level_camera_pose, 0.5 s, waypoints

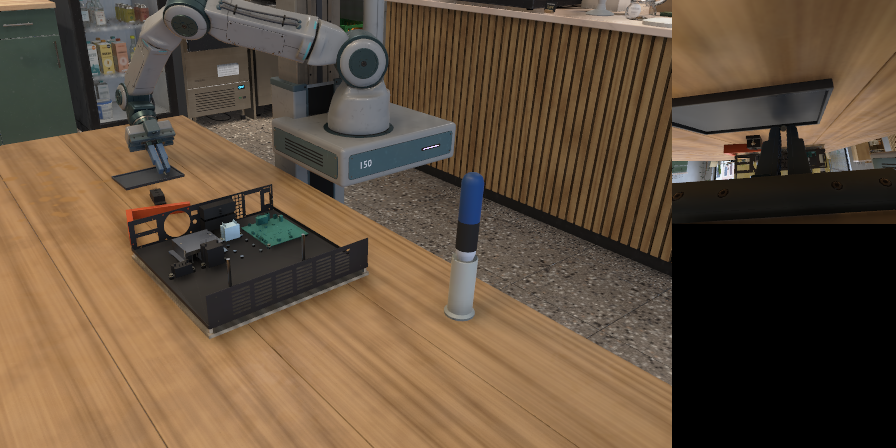R -421 518 1396, 44 62 -65, 83 0 56, 6. Base. Camera 1304, 0 43 90, 100 0 0
R395630599544562435583500556006 B500500500

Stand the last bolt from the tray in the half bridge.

R397620586527588460584499554000
